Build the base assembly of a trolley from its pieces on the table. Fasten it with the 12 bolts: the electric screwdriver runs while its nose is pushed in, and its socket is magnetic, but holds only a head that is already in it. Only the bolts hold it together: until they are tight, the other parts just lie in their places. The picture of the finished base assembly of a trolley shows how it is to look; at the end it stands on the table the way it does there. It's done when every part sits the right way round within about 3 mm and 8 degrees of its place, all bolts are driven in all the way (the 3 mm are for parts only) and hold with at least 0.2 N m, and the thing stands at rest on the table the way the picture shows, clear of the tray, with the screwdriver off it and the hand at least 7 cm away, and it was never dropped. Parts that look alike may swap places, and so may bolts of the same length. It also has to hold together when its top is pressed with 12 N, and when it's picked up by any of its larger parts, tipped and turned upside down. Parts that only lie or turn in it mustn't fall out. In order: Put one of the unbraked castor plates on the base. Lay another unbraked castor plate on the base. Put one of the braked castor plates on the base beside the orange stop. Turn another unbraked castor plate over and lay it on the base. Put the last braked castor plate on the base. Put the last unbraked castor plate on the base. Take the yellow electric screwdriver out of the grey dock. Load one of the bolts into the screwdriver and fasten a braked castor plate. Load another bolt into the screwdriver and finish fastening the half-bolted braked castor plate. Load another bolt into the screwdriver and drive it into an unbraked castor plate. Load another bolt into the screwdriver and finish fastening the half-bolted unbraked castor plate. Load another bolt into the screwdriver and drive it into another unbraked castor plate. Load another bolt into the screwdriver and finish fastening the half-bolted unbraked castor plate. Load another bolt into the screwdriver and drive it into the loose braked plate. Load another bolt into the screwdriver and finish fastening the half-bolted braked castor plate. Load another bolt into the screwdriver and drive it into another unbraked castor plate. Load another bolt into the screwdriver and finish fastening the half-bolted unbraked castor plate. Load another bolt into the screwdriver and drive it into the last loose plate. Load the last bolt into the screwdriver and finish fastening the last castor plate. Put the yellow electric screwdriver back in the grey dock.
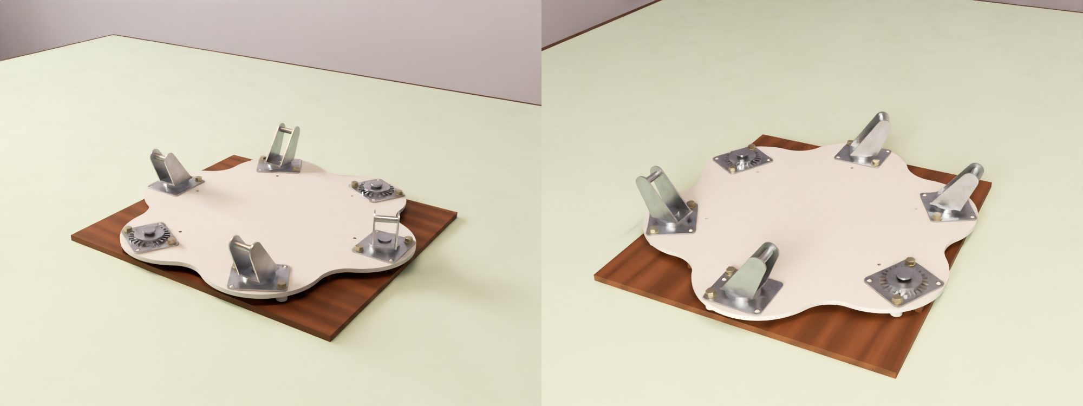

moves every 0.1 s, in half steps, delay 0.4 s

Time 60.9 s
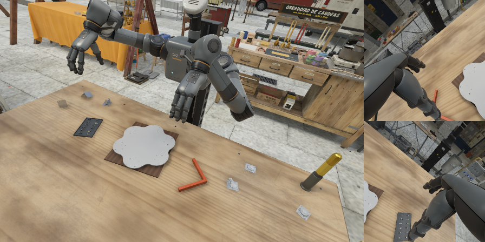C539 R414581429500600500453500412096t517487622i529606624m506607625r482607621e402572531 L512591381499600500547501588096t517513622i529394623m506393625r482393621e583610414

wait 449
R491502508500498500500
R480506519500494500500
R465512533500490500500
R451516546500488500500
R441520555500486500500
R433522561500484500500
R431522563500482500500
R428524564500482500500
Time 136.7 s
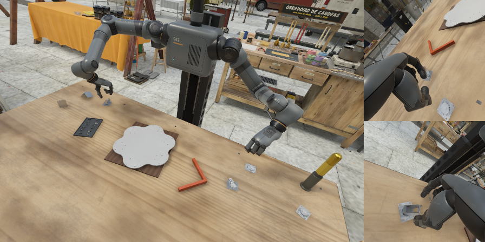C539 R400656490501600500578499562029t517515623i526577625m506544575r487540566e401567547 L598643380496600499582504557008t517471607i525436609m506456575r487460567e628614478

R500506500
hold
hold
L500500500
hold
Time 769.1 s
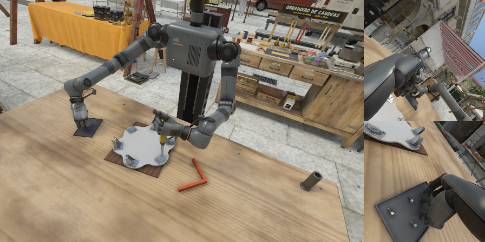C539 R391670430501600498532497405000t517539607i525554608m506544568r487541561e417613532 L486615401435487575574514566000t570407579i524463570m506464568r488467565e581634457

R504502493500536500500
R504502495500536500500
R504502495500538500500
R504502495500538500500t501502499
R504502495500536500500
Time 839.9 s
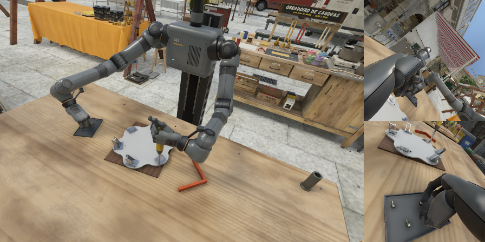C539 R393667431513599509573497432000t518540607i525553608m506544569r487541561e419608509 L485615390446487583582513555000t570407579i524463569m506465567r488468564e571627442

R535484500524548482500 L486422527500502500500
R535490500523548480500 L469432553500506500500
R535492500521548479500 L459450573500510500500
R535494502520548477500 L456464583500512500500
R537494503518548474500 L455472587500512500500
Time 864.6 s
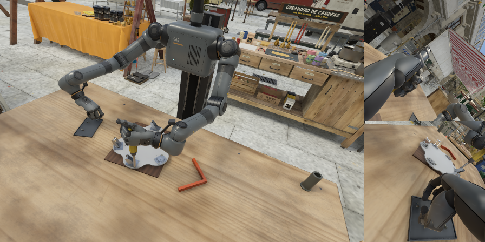C539 R397665445502600499591497458002t517533608i525560609m506544575r487540567e417612528 L455614381425487565564513576000t569406579i524464568m506465567r488468563e561624440

hold
hold
L502512499
hold
hold
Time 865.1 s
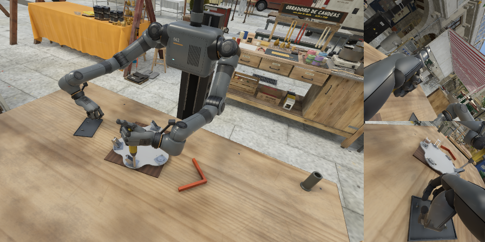C539 R397665445502600499591497458002t517533608i525560609m506544575r487540567e417612528 L455614381425487565564513576000t569406579i524464568m506465567r488468563e559625441

L501512496
hold
hold
hold
L503512497
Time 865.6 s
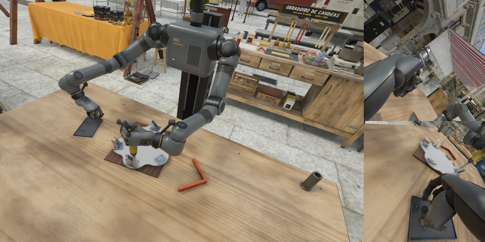C539 R397665445502600499591497458002t517533608i525560609m506544575r487540567e417612528 L455614381425487565564513576000t569406579i524464568m506465567r488468563e559625441

hold
L501514496
hold
hold
hold
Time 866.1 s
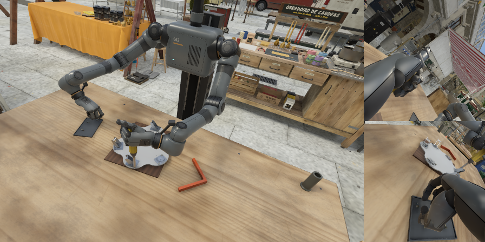C539 R397665445502600499591497458002t517533608i525560609m506544575r487540567e417612528 L455615381425487565564513576000t569406579i524464568m506465567r488468563e558625441

hold
L503512497
hold
hold
L501514496
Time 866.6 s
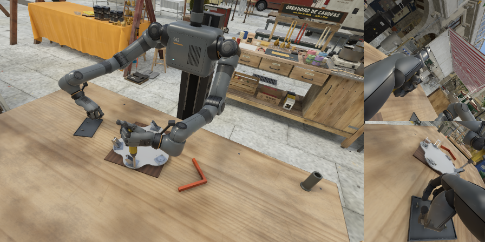C539 R397665445502600499591497458002t517533608i525560609m506544575r487540567e417612528 L455615381425487565564513576000t569406579i524464568m506465567r488468563e558625441

hold
hold
R501504498 L502512499
R499512502
R501518504500498500500
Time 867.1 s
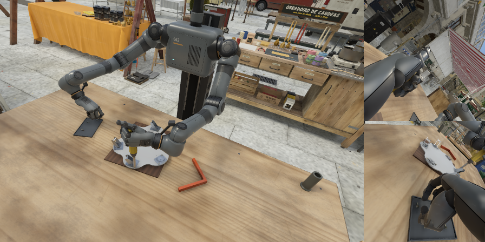C539 R397665445502600499591497458002t517533608i525560609m506544575r487540567e417612528 L455615381425487565564513576000t569406579i524463568m506465567r488468564e558625441

R501516504 L501514496
R501514502
R502512501
R500510500501500498500
R498510499
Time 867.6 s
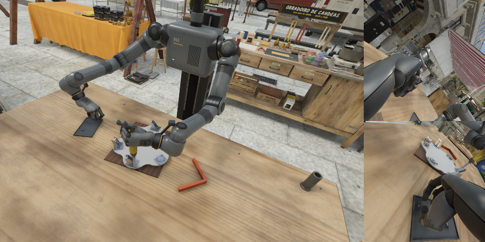C539 R397667446502600498591497458002t517533608i525560609m506544575r487540567e417613528 L455615381425488565564513576000t569406579i524463569m506465567r488468564e558625441

R499508498
L503514497
hold
hold
hold
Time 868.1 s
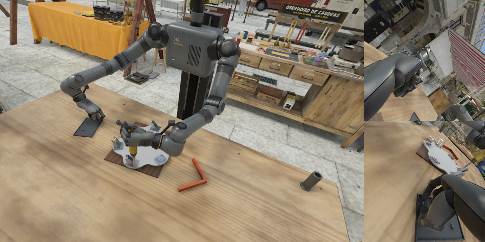C539 R397670447503600498591496458002t517533608i525560609m506544575r487540567e418613528 L455615381425488565564513576000t569406579i524463569m506465567r488468564e558625441

hold
R499502498t500501500
Rt501503499i500497499m500500499r500500499
R499502498m500500497r500500497
R499502498t500503499i500497499
Ri500498499m500500497r500500497
Rt500502499m500500497r500500497
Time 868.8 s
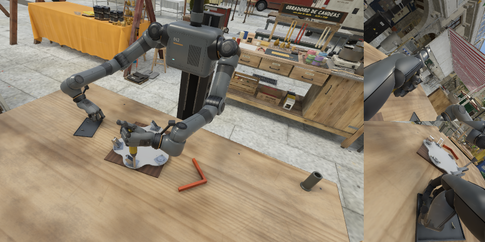C539 R397671447503600498591497458002t517533608i525560609m506544575r487540567e418613528 L455615381425488565564513576000t569406579i524463569m506465567r488468564e558625441

Ri500499500m500500497r500500497
Ri500499500m500500497r500500497
Rt500501500i500499500m500500497r500501498
Ri500499500
Rt500501500i500499500m500501498r500501499
Rt500501500i500499500r500501499
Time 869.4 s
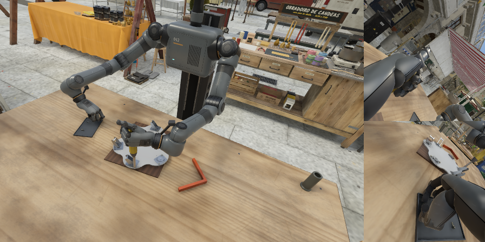C539 R397671447503600498591497458000t518537606i525556607m506544569r487540562e418613527 L455615381425488565564513576000t569406579i524463569m506465567r488468564e558625441

hold
Rt500501500i500499500
Rt500501500
Rt500502500i500499500
hold
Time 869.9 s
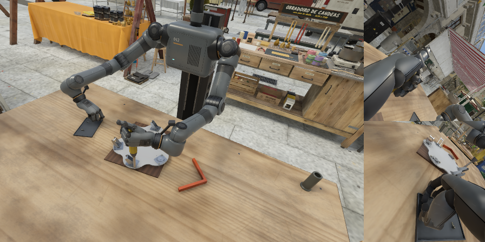C539 R397671447503600498591497458000t518538606i525555607m506545566r487542559e418613527 L455615381425488565564513576000t569406579i524463569m506465567r488468564e558625441

hold
Ri500498499
hold
hold
hold
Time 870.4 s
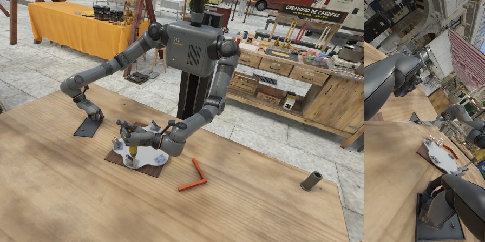C539 R397671447503600498591497458000t518539606i525555608m506545566r487542559e418613527 L455615381425488565564513576000t569406579i524463569m506465567r488468564e558625441

hold
Rt500502499
hold
R499500496500504500500
R500498494500512500500i500499500m500500501
R499498491500522500500t501501500r500500501
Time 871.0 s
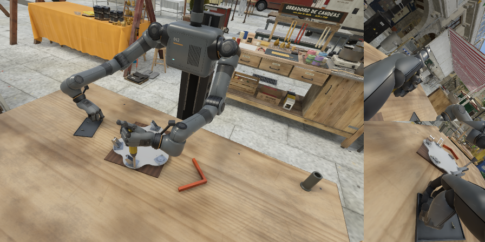C539 R397671447503600498591497458000t518539607i525554608m506545566r487542559e418613527 L455615381425488565564513576000t569406579i524463569m506465567r488468564e558625441

R497498489500532500500
R499500489500536500500m500499501
R500502492500536500500r500499501
R500502494500536500500m500500501
R499502496500536500500m500500501
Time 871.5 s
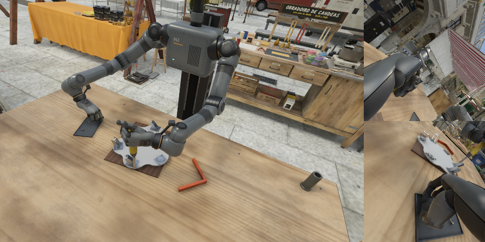C539 R397670445503600498585497447000t518539607i525555608m506545567r487542559e418614529 L455615381425488565564513576000t569406579i524463569m506465567r488468564e558625441

R499502498500538500500r500500501
R499500498500538500500
R501500496500536500500
R501502496500536500500
R499502498500536500500
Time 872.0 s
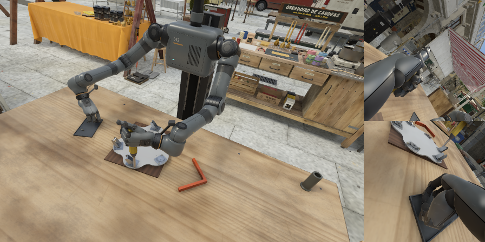C539 R397670444502600497561497421000t518539607i525554608m506544568r487541560e422618537 L455615381425488565564513576000t569406579i524463569m506465567r488468564e558625441

R499502498500536500500
R501502496499536502500
R501502496499538502500
R501502498500538500500
R501502498500536500500
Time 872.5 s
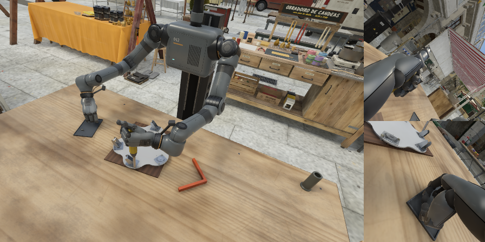C539 R397670444501600497530497405000t518539607i525554608m506544568r487541561e427622544 L455615381425488565564513576000t569406579i524463569m506465567r488468564e558625441

R499502496500536500500
R499502496500536500500e537524495
R499502496500536500500
R501502496500538500500
R501502496502538501500
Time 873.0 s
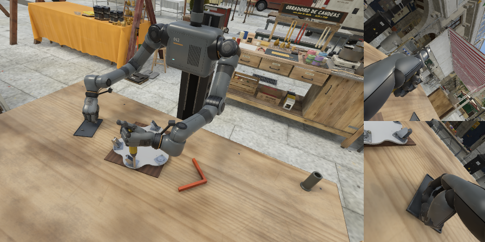C539 R397670443500600497494497400000t518539607i525554608m506544568r487541561e434627548 L455615381425488565564513576000t569406579i524463569m506465567r488468564e558625441

R501502496502536501500
R499502496499536502500
R499502496499536502500
R501502496502536501500
R501502496502536501500
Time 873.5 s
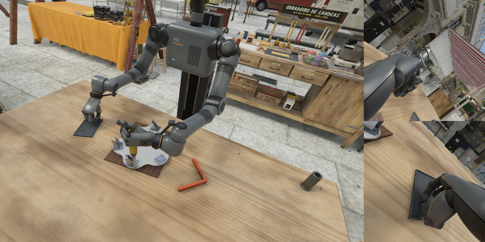C539 R397670443499600497459497409000t518539607i525554608m506544568r487541561e444633546 L455615381425488565564513576000t569406579i524463569m506465567r488468564e558625441

R499502496500530500500
R499506498500520500500
R498506499502510501500
R500504500502504501500
R501502498
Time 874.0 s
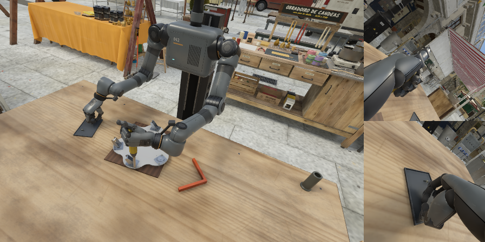C539 R397670442498600497431496428000t518539607i525554608m506544568r487541561e453637541 L455615381425488565564513576000t569406579i524463569m506465567r488468564e558625441

hold
hold
hold
Rt500501500
Rt500501500
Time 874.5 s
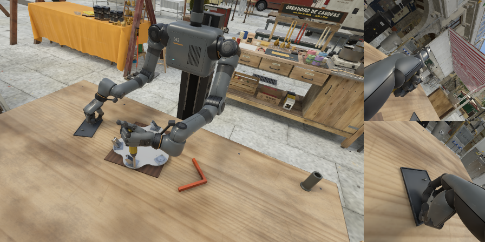C539 R397671442497600498426497433000t518539607i525554608m506544568r487541561e455638539 L455615381425488565564513576000t569406579i524463569m506465567r488468564e558625441

Rt500499500i500501500
Rt500498500i500502500
Rt500497500i500503500
Rt500495500i501505500m500500503r500499503
Rm500500505r500499504
Rt499496501m500500505r500499504
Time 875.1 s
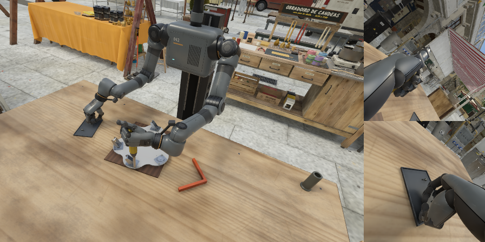C539 R397671442497600498426497433000t518539607i525555608m506544568r487541561e455638539 L455615381425488565564513576000t569406579i524463569m506465567r488468564e558625441

Ri500501501r500500503
Rt500499500m500500502
hold
hold
R499498498
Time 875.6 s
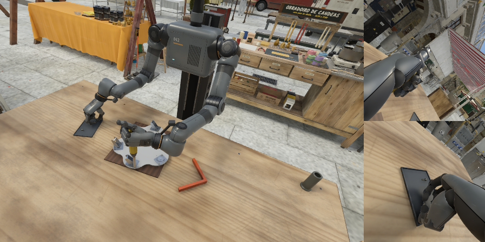C539 R397671442497600498426497433001t518534607i525560608m506544573r487540565e455638539 L455615381425488565564513576000t569406579i524463569m506465567r488468564e558625441

R499488498
R499480498500496500500
R499484498498484499500
R497490497499472498500
R495496494497460495500
R496500493497450495500
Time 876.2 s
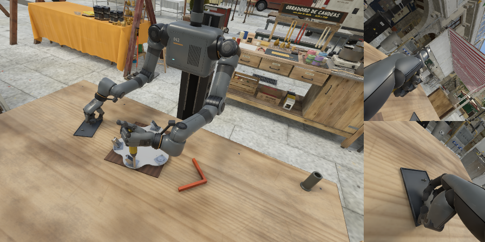C539 R397669442497600498426497433002t518533607i525560609m506544575r487540566e455638538 L455615381425488565564513576000t569406579i524463569m506465567r488468564e558625441

R495502494497444495500
R494500494498442493500
R494500492498442493500
R494500492499442491500
R494500492499442491500
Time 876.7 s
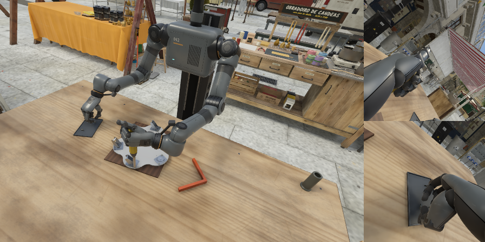C539 R396667441501600496449497414002t518533607i525560609m506544575r487540566e447635543 L455615381425488565564513576000t569406579i524463569m506465567r488468564e558625441

R494500492500444492500
R494500492502444492500
R497500491502446494500
R496500493502452494500
R497500495502462494500
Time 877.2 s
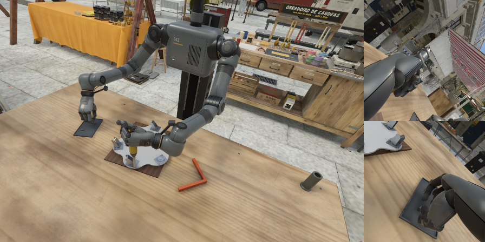C539 R395667440509600497502497400002t518533607i525560609m506544575r487540566e431626542 L455615381425488565564513576000t569406579i524463569m506465567r488468564e558625441

R497500495501476496500
R499502496502486499500
hold
R499500498500498500500
hold
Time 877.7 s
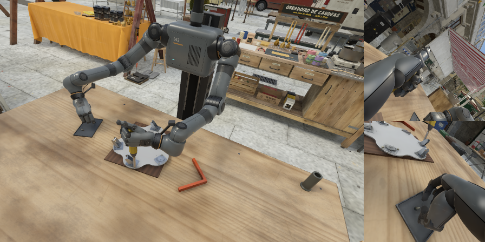C539 R395666439514599504547496412002t518533607i525560609m506544575r487540566e422618530 L455615381425488565564513576000t569406579i524463569m506465567r488468564e558625441

hold
hold
hold
hold
hold
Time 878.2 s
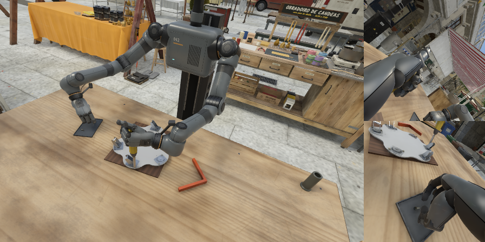C539 R395666439515599505553496415002t518533607i525560609m506544575r487540566e421616527 L455615381425488565564513576000t569406579i524463569m506465567r488468564e558625441

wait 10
R500504500500494500500
R500506500502486501500
R502508501502480501500
R503510503500476500500
R503514503502480499500
R500514500502488499500
R500512500500494500500
R501506498
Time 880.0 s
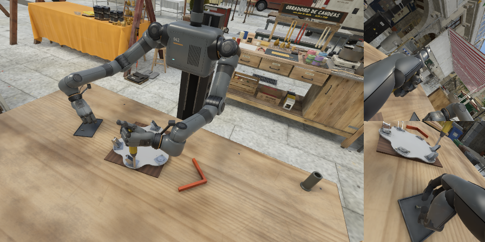C539 R395667439514599507563497422002t518533607i525560609m506544575r487540566e420615525 L455615381425488565564513576000t569406579i524463569m506465567r488468564e558625441

hold
hold
hold
hold
R499504498
R499508498
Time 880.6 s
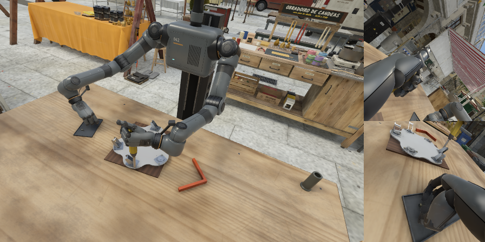C539 R395670440513599508569497428002t518533607i525560609m506544575r487540566e420614522 L455615381425488565564513576000t569406579i524463569m506465567r488468564e558625441

R499510498
R499508498
R499508498
R501506498
R501506498
R501506498
R499502498
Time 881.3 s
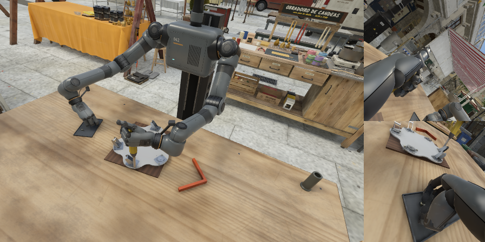C539 R395671440513599508569497428002t518533607i525560609m506544575r487540566e420614521 L455615381425488565564513576000t569406579i524463569m506465567r488468564e558625441

Rt499500501
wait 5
R501502498t500501500i500497500
Rt500501499i500498499
Rt501503499i500497498m500500497r500500497
Rt501504499i500497499
Rt500502500i500498500m500500497r500500497
R499502498t500502500i500499500m500500497r500500497
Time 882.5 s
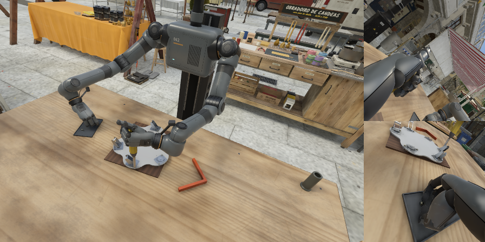C539 R395672440513599508569497428001t517533608i525560609m506544575r487540566e420614521 L455615381425488565564513576000t569406579i524463569m506465567r488468564e558625441

Ri500498499m500500497r500500497
R501504498t500502499m500500497r500500497
Rt500501500i500499500m500500497r500501498
R500504500t500502500i500499500
Rr500501499
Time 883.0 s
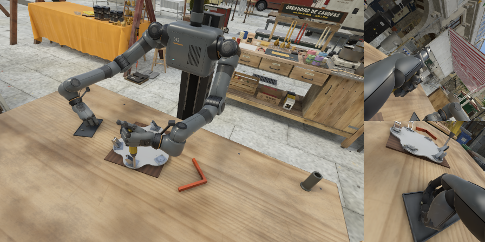C539 R395672440513599508569497428000t518537607i525556608m506544571r487540563e420614521 L455615381425488565564513576000t569406579i524463569m506465567r488468564e558625441

Ri500499500
Rt500501500i500498500
hold
hold
Rt500502500i500498499
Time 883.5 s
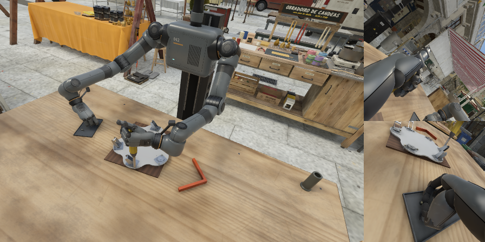C539 R395672440513599508569497428000t518539606i525554608m506544567r487541559e420614521 L455615381425488565564513576000t569406579i524463569m506465567r488468564e558625441

hold
Re506506494
Ri500497498
R499498498t501505498i500495497m500501499r500501499
R499492498i500494496m500501498r500501498
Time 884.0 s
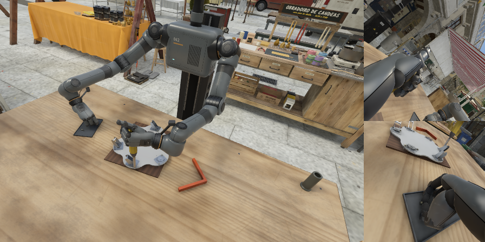C539 R395672440513599508569497428000t518539606i525554608m506544567r487542559e420615521 L455615381425488565564513576000t569406579i524463569m506465567r488468564e558625441

R499488498t501506498
R499486498t501503499i500496498
Rt501501500i500497499m500500501r500499501
Ri500497498m500499502r500499502
Rm500499503r500499503
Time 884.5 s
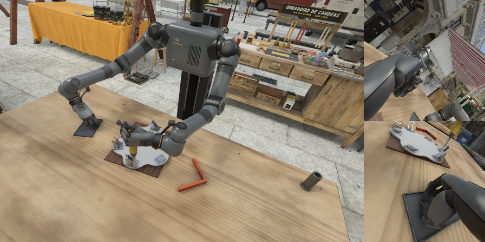C539 R395671440513599509569497428000t517540606i525554608m506545566r487542558e421615521 L455615381425488565564513576000t569406579i524463569m506465567r488468564e558625441

hold
hold
Rm500500501r500500501
hold
hold
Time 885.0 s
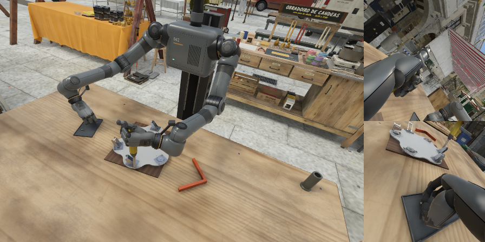C539 R395670440513599508569497428000t517540607i525553608m506544567r487541559e421615521 L455615381425488565564513576000t569406579i524463569m506465567r488468564e558625441

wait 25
Ri500496498
hold
hold
Rt502502500
hold
Ri500497497
hold
R501490498 L501508496
R503472497502500499500 L501500496e505500497
